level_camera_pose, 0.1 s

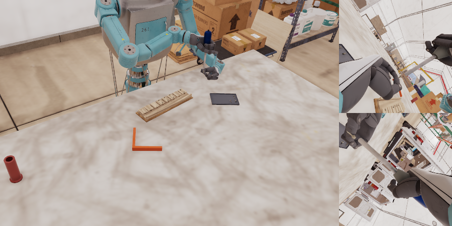R 262 769 1419, 53 2 -85, 85 -2 53, 0, tips 37 63 103, 19 34 73, 6 33 72. L 231 934 1463, -85 -24 -47, -49 2 87, 0, tips 18 -40 106, 19 -52 108, 6 -43 69. Base. Camera 1060, 4 64 77, 100 -6 0
R565692605553502415585498553000t500500500i500500500m500500500 L558733616415476453451502587000t500500500i500500500m500500500 B500500500

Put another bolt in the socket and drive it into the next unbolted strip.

R565692605553503415585498553000t498503499i503512483m500511484 Lt500500499i500502499
